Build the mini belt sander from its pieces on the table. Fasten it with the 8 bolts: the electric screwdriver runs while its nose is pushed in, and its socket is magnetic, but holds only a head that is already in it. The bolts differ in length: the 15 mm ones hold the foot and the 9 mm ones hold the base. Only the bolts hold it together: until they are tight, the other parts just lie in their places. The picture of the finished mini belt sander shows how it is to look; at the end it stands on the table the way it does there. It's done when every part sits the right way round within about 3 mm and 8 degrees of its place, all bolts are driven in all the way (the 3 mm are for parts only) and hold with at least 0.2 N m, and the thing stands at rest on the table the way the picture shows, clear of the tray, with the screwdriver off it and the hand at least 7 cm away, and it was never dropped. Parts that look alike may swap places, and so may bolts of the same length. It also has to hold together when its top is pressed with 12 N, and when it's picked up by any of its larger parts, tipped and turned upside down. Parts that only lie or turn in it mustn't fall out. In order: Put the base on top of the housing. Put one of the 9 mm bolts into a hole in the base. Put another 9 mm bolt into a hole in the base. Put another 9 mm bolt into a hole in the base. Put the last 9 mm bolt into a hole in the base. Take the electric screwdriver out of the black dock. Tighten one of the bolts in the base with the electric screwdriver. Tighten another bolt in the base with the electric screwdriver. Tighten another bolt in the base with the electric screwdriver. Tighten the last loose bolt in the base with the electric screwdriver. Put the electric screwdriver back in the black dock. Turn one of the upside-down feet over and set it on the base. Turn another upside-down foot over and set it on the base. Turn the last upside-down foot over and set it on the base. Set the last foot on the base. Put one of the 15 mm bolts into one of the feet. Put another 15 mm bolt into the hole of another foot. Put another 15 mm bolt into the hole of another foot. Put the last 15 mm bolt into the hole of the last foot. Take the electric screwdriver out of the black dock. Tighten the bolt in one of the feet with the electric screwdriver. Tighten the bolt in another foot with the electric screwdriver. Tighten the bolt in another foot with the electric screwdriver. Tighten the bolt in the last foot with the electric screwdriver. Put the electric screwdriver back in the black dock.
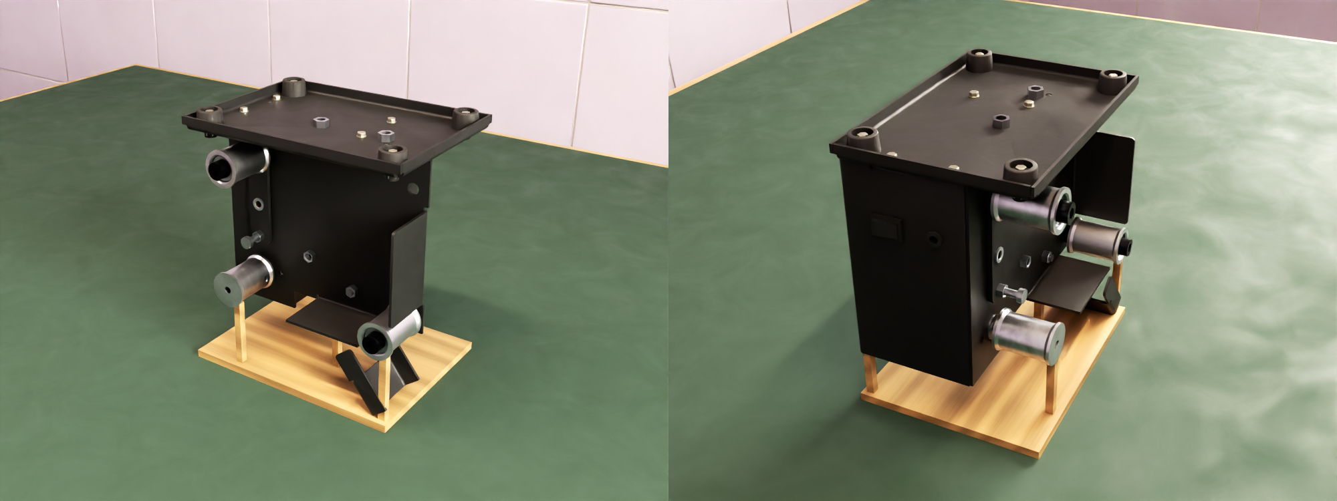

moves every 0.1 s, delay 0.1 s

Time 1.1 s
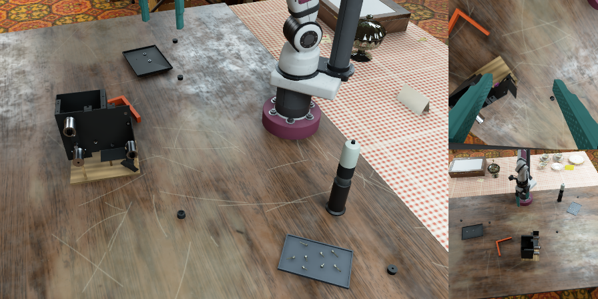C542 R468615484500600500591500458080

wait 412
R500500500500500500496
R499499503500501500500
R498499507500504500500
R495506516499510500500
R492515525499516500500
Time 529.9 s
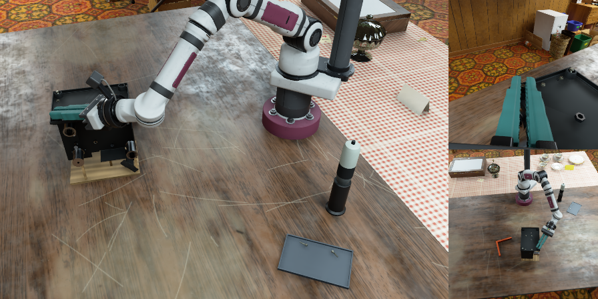C542 R408650445409527531533500595006

hold
hold
R501499500
R501494500499500500500
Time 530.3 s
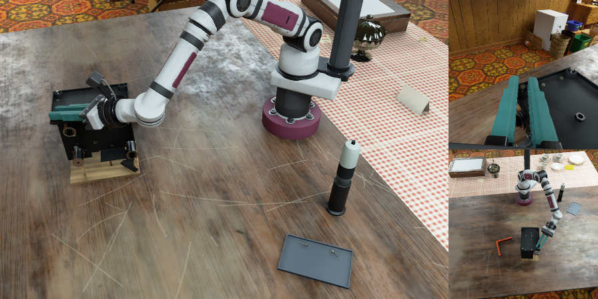C542 R408650445409527531533500595012

R502488499498501500500
R510489495492502500500
R520493491484504500503
R531501486477507500500
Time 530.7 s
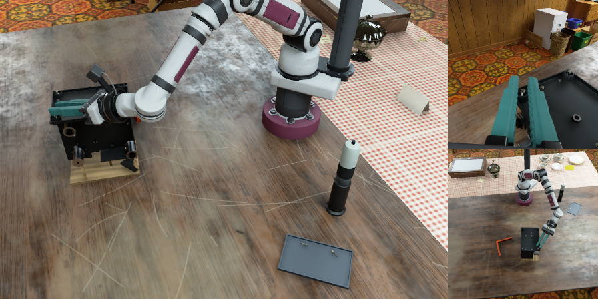C542 R410646444409529531534505594012

R540507483471510500495
R543509483469512500500
R543509484468513500500
R543508484469514499500
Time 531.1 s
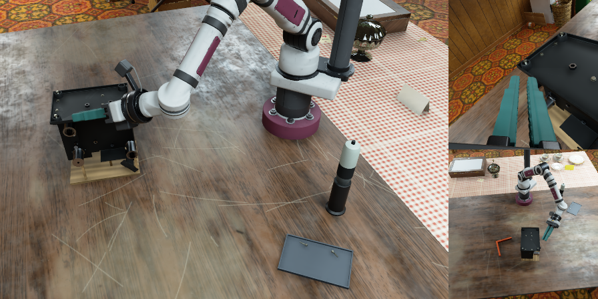C542 R426648437413539528544540580009

R543507485469516498500
R543504486470517498500
R544502487471518498500
R544501487471519498500
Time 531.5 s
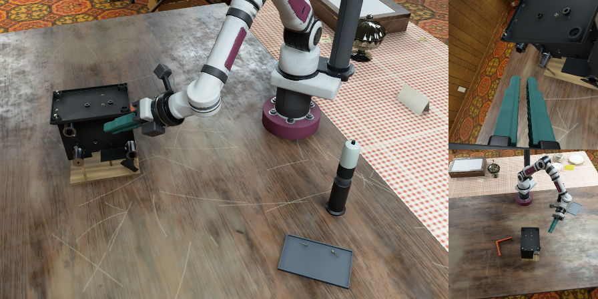C542 R444650430418552526558569543009

R542501487471520497500
R542501486472520496500
R542501486473521496500
R543502486474522495500
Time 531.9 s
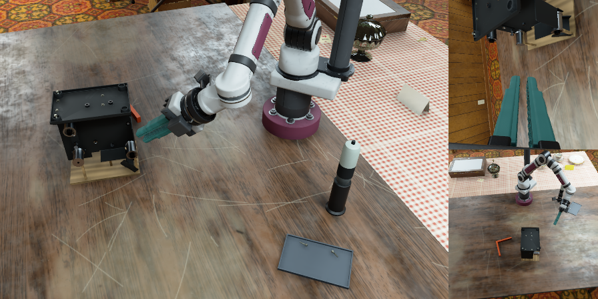C542 R462650424427564522565576494009

R543502485475523495500
R544503484476524495500
R545503484476525494500
R546504485477526493500
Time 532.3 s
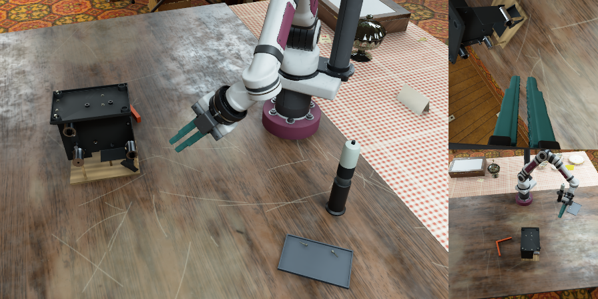C542 R480651417437575519558562447009

R546505484479526492500
R548508484480527492500
R549512484481528491500
R548515483483528491500
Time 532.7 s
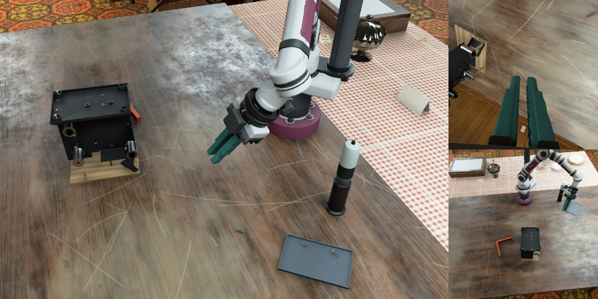C542 R500653410450585515535535413009

R546518482486526491500
R545522481488525491500
R543526482489524492500
R541530483490524492500
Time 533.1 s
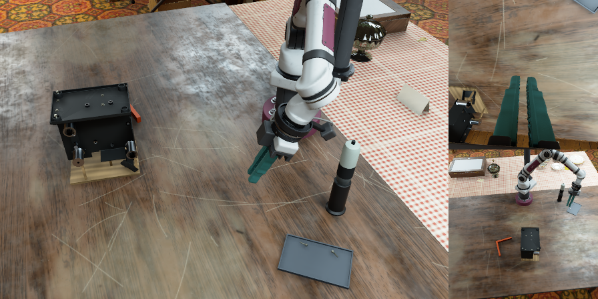C542 R520660403465593512501513401009

R540534485492523492500
R537536486493521493500
R533537487494520494500
R530539489495520494500
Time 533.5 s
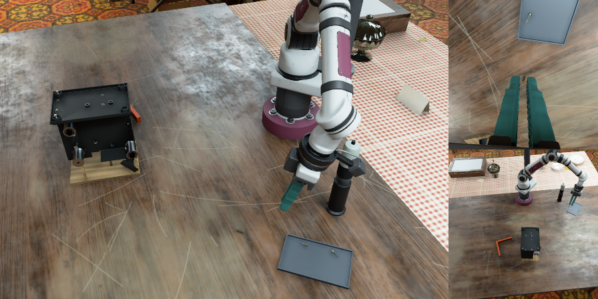C542 R536674396477597510468503405009

R527540492496519494500
R522537495497515495500
R515533496497511497500
R509526497498506498500
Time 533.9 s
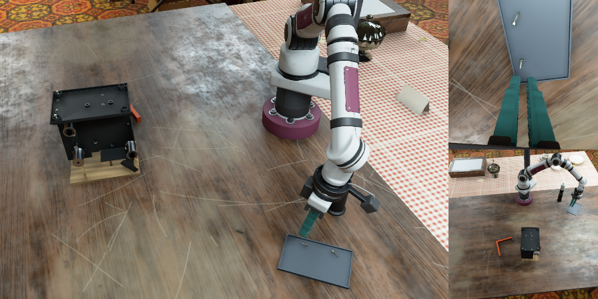C542 R547690393486599510445501417009

R504517499
R502508500
R500503500
hold
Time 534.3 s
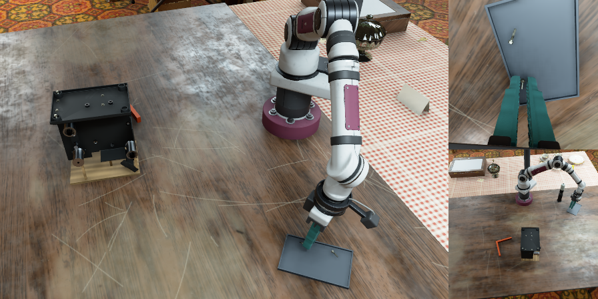C542 R550698392489599510441501420009

R500500500
hold
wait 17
R500502500
R501504500
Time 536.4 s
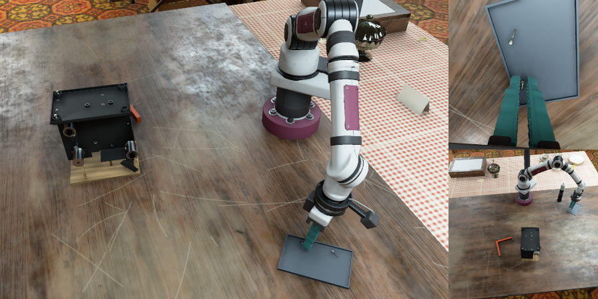C542 R550698392489599509441501420009

R501504499
R500502499
R499500499
hold
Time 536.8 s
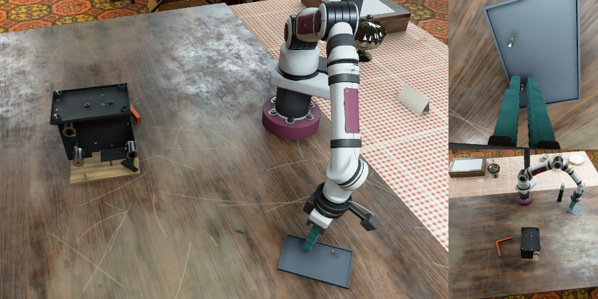C542 R550700392489599509441501420009

R500501500
R501502500
R500503500
R499503500
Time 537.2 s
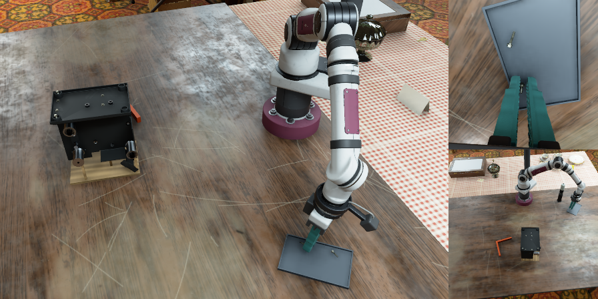C542 R550700392489599509441501420009

R499503500
hold
hold
hold
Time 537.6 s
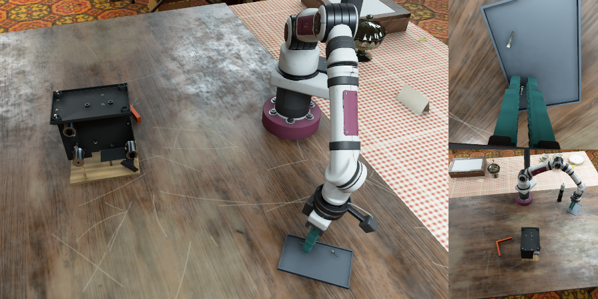C542 R550701392489599509441501420009

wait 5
R500501499500500500491
hold
R500501500
hold
R500500500
R500499500
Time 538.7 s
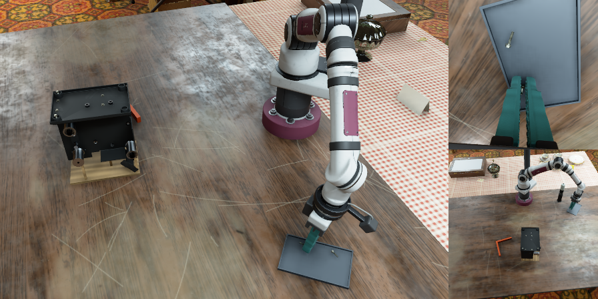C542 R550701392489599509441501420006

R500497500
R500494500
R500491500
hold
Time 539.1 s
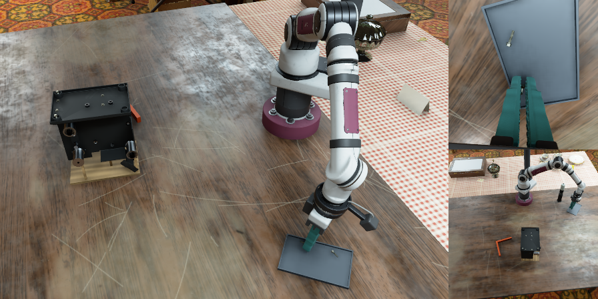C542 R550699392489599509441501420006

hold
hold
R500499500
hold
hold
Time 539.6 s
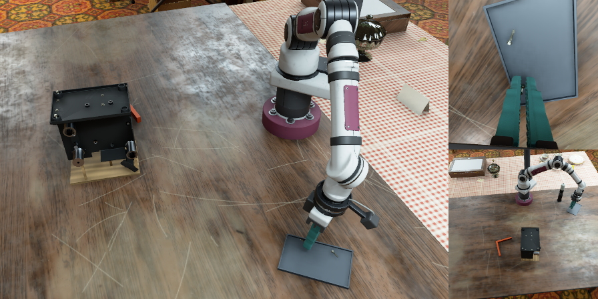C542 R550698392489599509441501420006

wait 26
R499499500
R499493502499499500500
R498485505499496499500
R492475514498490496500
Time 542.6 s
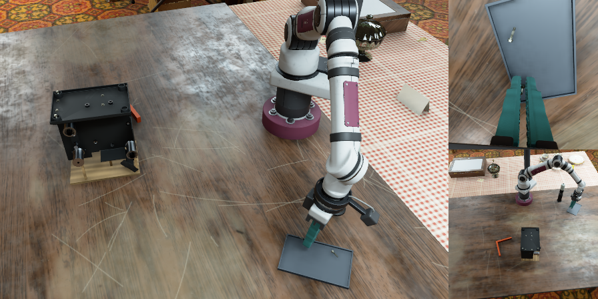C542 R549696392489599508442500419006

R485469523497484494500
R480467529497479492500
R478468531498476491500
R477470532498473490500
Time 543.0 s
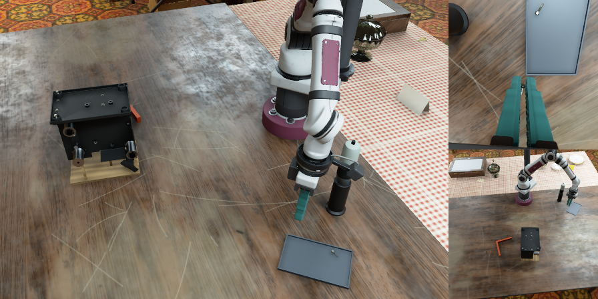C542 R543683402498600500465499407006

R478472531499473489500
R478475531500472489500
R477478530501472489500
R474480532503470488500
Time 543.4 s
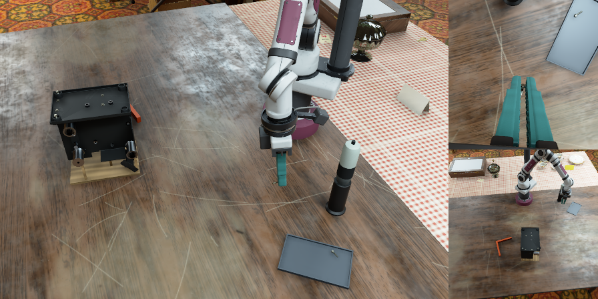C542 R534671415515599499504499400006

R471482533504469487500
R471485533505468487500
R471488533507468488500
R469491532509467489500
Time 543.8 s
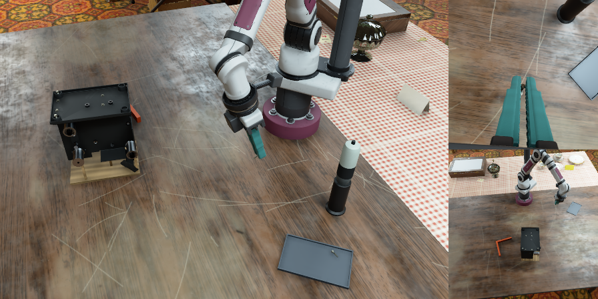C542 R522664429531594514547497412006

R468494531510467490500
R468496530510468491500
R467497529511468492500
R466495527513467493500
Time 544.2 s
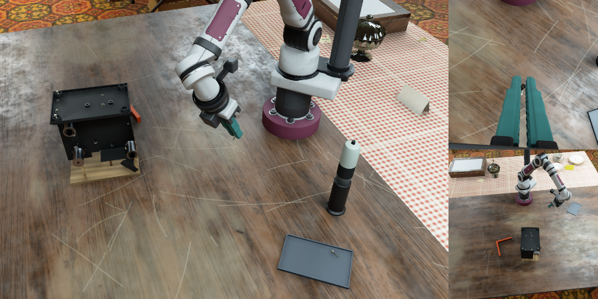C542 R509661442532586540582497442006

R465493525514467495500
R464490524514467497500
R462489524514467498500
R461488522515467500500
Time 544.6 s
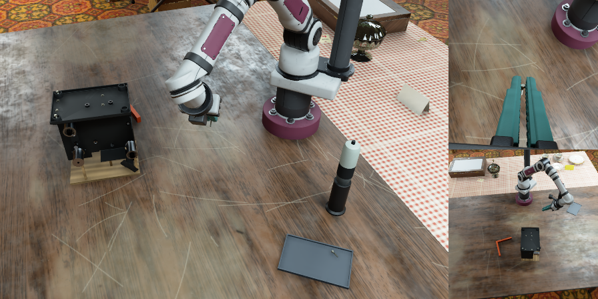C542 R495658453513574566599496486006

R460487521515467501500
R458487520514467503500
R456487519514467505500
R455486520514467506500
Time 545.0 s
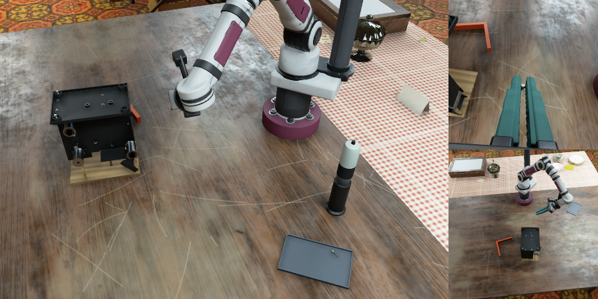C542 R477652462477559577595496531006

R453485520513467507500
R452485518511468509500
R452486516509469509500
R456487514508473508500
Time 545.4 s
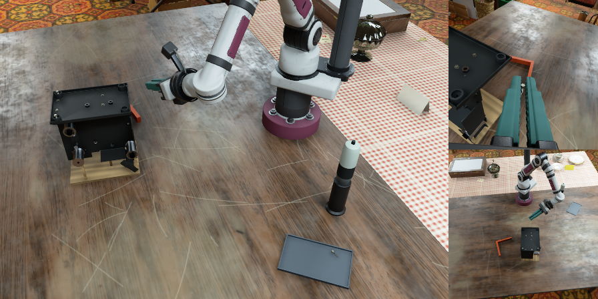C542 R457646471438541566571495570006

R461489512506477508500
R468495510504482507500
R475501507503486505500
R485507503502491503500
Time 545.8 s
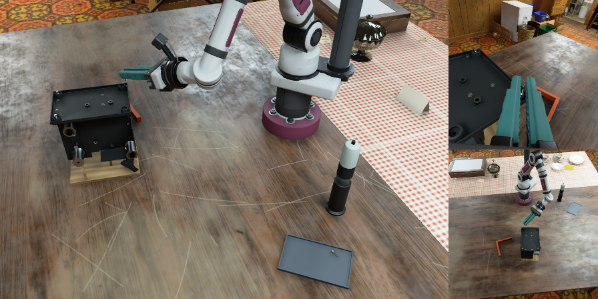C542 R442643477417530547547495588006

R494510501
R499507500500498501500
hold
hold
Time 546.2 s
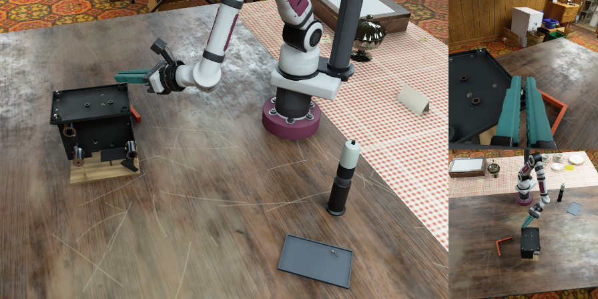C542 R439646477413527542542495591006

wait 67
R500501500
R501502501
R501503501
R501503501
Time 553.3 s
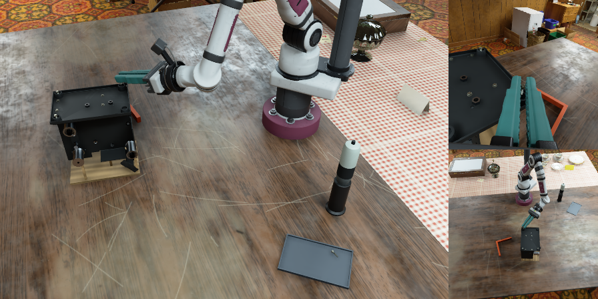C542 R439647477413527542542495591006

R500503500
R500502500
R500502500
R500502500
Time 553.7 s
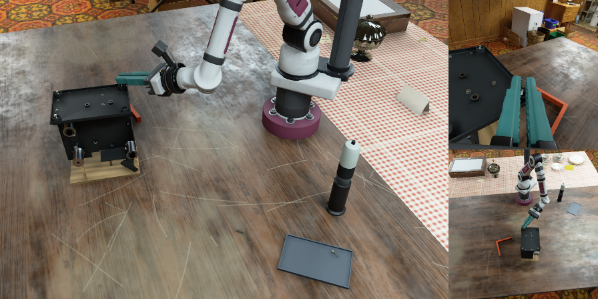C542 R440648477413527542542495591006

R500502500
R500502500
R500502500
hold
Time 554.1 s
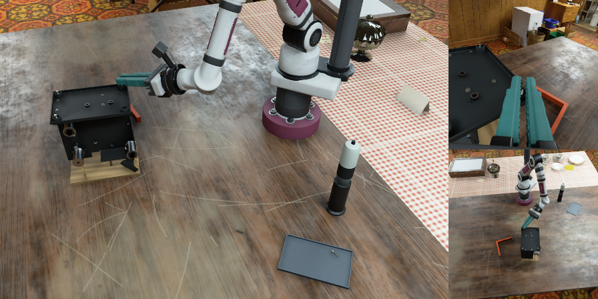C542 R440648477413527541542495591006

hold
hold
hold
hold
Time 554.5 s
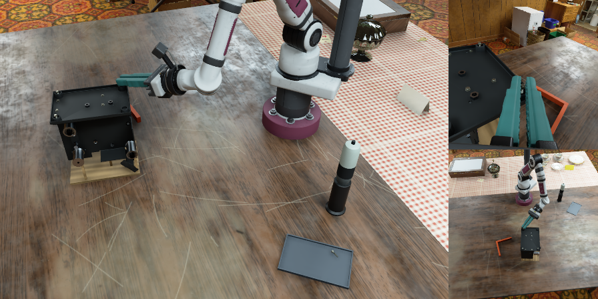C542 R440649477413527541542495591006

hold
R500501500
R500502501
hold
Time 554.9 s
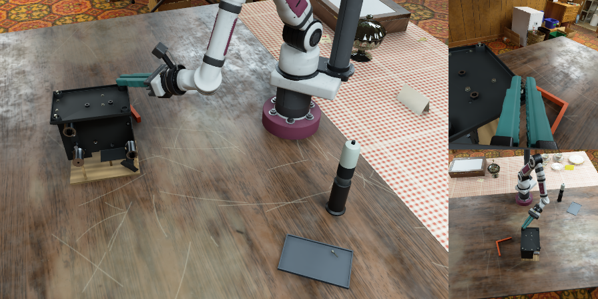C542 R440649477413527541542495591006

R500502501
R500502500
R499502500
hold
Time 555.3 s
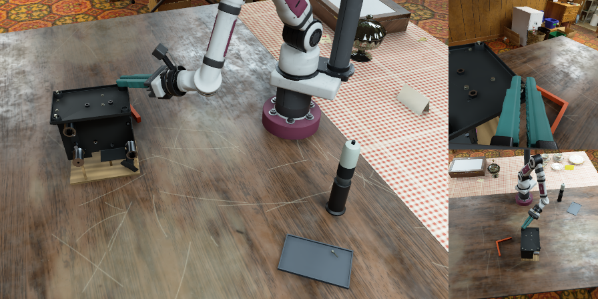C542 R440650478413527542542495591006

R500500500
hold
hold
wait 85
R501500499
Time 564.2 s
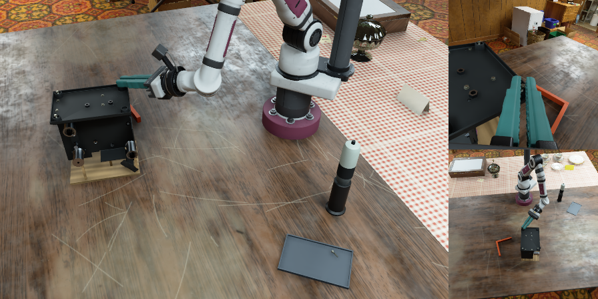C542 R439650478413527541542495591006

hold
R500500500500500500515
R500500500500500500506
R500500500
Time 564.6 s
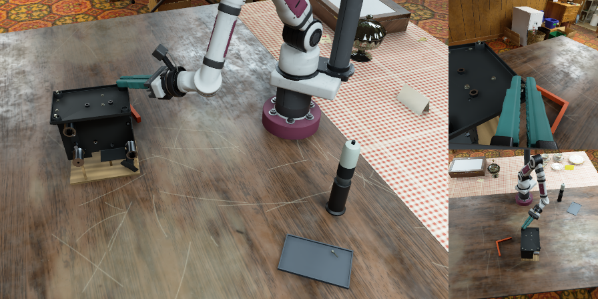C542 R440650478413527542542495591009

hold
R500498500
R502491498499500500500
R506487495498499500500
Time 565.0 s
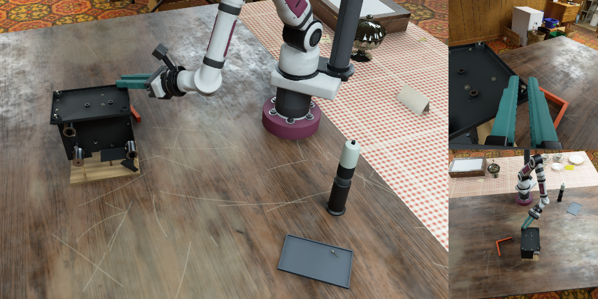C542 R440649477413527542542495591012

R514491489495498499503
R523499482491497498500
R532507476487496497500
R538512472484495496495
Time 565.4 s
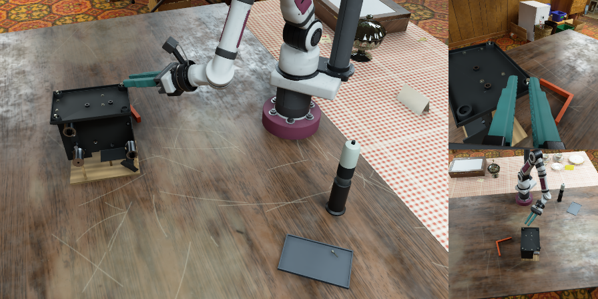C542 R447647471412533535538503592015

R540516471482494495500
R541519471481494494500
R542520471481495492500
R542518471481495490500
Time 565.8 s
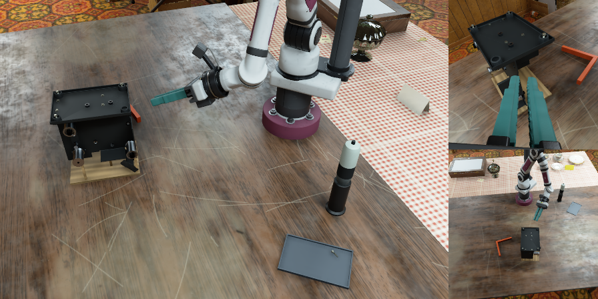C542 R465654459412545517531525592010

R543517470480495488500
R543516469481496486500
R544516467482497484500
R544516468483497483500
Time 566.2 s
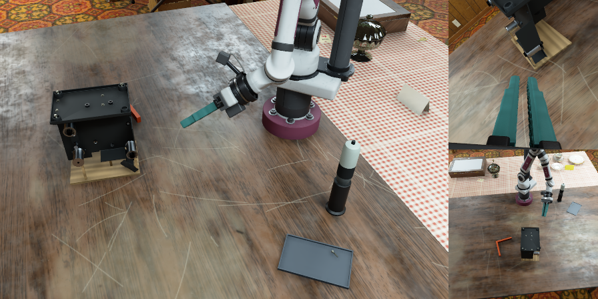C542 R483660446421561497532545584010

R544516469484498482500
R543516469486499481500
R542517467487499480500
R543518467489500479500
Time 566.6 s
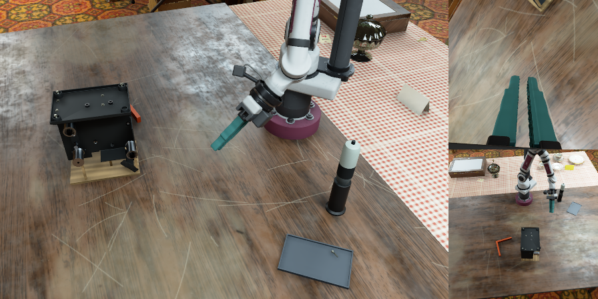C542 R501667432438576481542553573010

R544518468491501479500
R544517469493501479500
R543516471496501480500
R541515473498502481500
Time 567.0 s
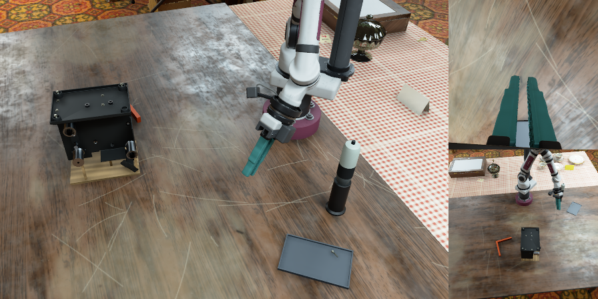C542 R519674419460588473558547566010

R539516474499502482500
R539517474501502483500
R540518473502503484500
R542518472503503484500
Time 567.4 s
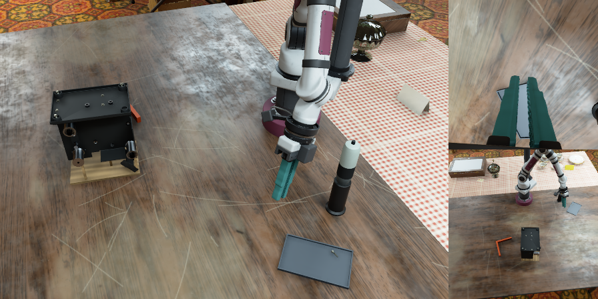C542 R536681408481595475571531564010

R543517470505503485500
R543517470505503487500
R542518471505503489500
R537519474505502490500
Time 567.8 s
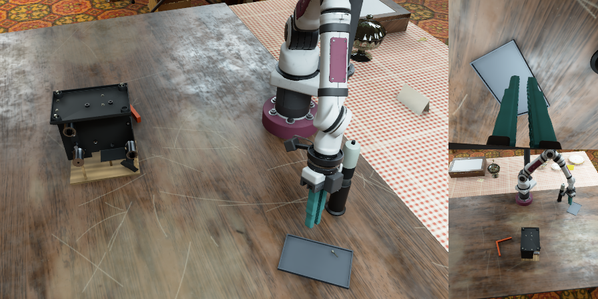C542 R554688395498598482578512561010

R530520479505502492500
R521520486503502494500
R510517493
R503511497500500498500
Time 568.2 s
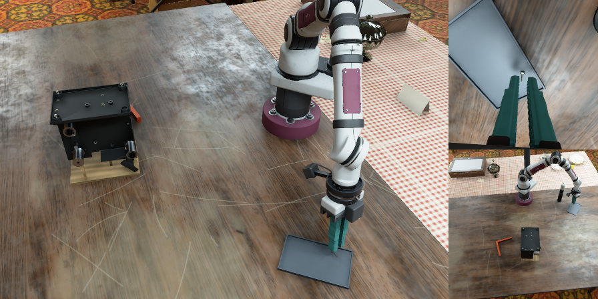C542 R565697388507599489581501559010

R500505499
hold
hold
hold
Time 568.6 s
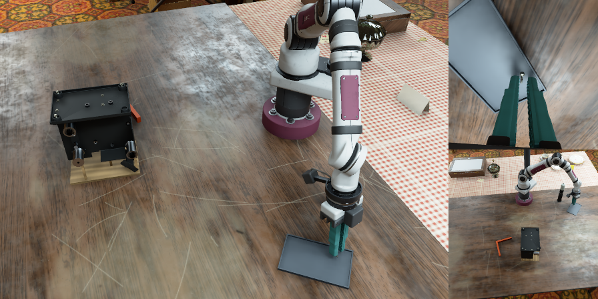C542 R565698387508599489581500559010

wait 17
R500501500
R500504500
R500505500500499500500
R499503499
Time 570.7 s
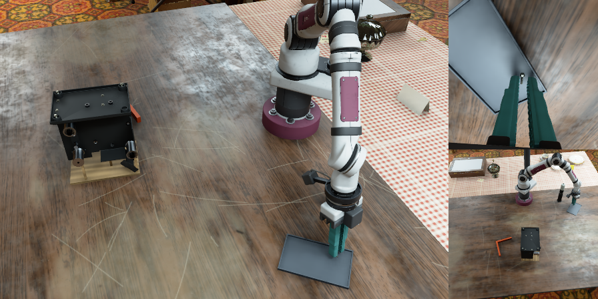C542 R565700387508599489581500559010

hold
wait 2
R499501500
R499503500
R500503500
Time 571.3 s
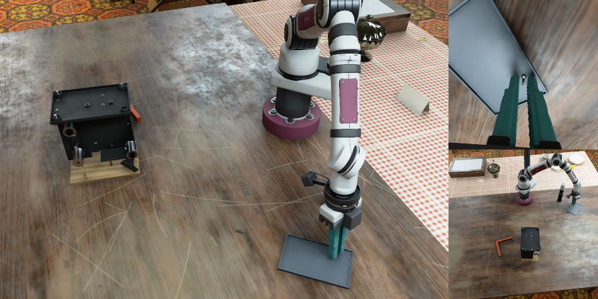C542 R565700387508599489580500560010

R500502499
hold
hold
hold
